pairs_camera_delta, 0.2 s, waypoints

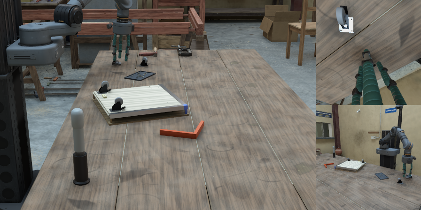R -206 -261 2589, -9 93 35, 14 36 -92, 56. Base. Camera 649, -1 -94 -33

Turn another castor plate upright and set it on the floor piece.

position x=+0 y=+14 z=+6 rotation rx=+0.1 ry=+0.0 rz=+0.0
